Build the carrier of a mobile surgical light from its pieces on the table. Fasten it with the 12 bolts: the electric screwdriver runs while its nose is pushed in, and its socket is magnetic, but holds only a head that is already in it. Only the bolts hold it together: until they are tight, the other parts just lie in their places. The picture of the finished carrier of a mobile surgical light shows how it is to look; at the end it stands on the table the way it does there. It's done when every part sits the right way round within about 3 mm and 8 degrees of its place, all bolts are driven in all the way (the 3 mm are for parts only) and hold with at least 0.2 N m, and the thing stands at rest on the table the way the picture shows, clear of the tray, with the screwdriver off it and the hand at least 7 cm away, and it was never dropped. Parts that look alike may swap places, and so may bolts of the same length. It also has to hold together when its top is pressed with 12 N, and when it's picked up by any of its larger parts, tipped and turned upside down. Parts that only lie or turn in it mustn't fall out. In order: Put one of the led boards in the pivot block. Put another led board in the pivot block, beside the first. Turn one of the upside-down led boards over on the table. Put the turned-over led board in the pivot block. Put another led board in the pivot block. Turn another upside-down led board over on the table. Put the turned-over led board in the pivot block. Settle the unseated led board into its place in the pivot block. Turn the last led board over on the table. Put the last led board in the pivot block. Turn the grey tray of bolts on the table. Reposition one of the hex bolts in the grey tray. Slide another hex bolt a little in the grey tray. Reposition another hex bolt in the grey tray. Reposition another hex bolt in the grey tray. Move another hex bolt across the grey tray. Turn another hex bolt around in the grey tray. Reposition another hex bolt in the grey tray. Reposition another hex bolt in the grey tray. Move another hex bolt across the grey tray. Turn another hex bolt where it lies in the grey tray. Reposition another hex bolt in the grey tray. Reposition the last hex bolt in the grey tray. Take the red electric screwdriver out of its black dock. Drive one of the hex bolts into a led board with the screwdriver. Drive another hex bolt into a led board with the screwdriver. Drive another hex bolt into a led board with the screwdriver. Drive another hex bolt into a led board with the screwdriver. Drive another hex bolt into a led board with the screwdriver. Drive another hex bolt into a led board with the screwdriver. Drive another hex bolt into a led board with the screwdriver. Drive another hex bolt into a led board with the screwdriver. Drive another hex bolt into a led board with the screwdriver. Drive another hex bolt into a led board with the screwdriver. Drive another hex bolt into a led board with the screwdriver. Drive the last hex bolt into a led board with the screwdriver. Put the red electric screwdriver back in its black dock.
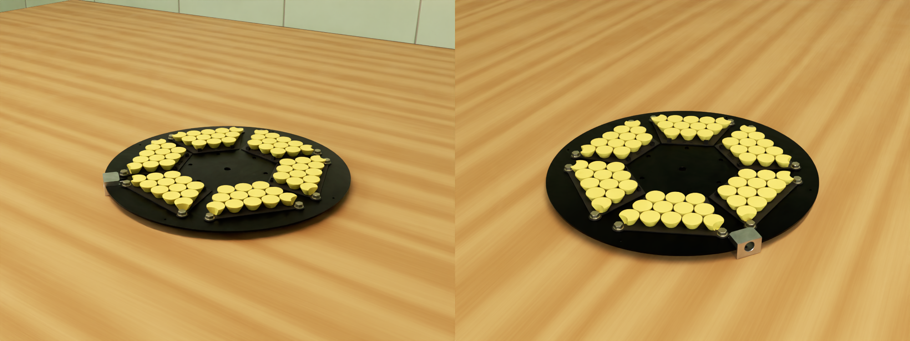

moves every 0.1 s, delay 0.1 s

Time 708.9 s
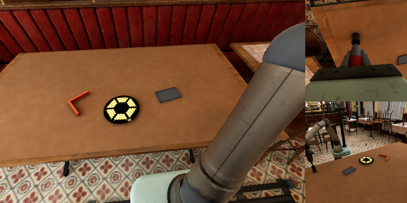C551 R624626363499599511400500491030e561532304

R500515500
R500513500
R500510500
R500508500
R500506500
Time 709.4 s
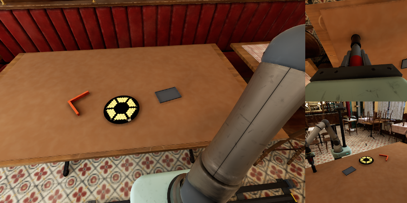C551 R624634363499599511400500491030e563534307

hold
hold
hold
hold
R500501499500500500522
hold
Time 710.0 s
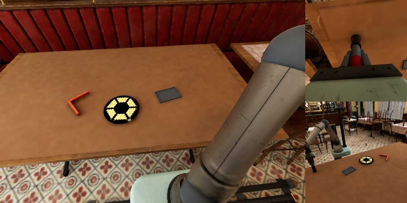C551 R624635363500599512400501491035e563534307

hold
hold
R500495500
R500485500
R500474500
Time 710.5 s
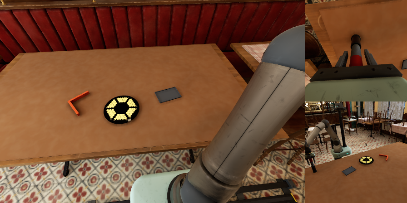C551 R624632363500599512400501491052e562533306

R500465501
R501459502
R501456501
R501459500
R500468500
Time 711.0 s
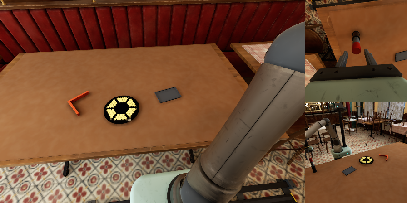C551 R624610364500599512400501491052e559529300

R499479500
R499491500
hold
hold
hold
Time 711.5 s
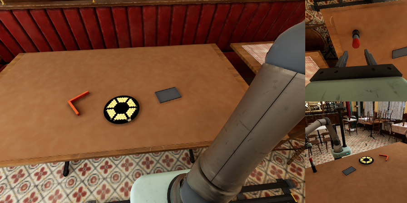C551 R624605363500599512400501491052e558529299

hold
hold
hold
hold
hold
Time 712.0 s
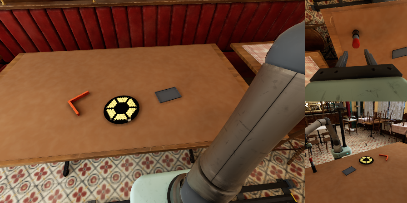C551 R624605363500599512400501491052e558529299

done
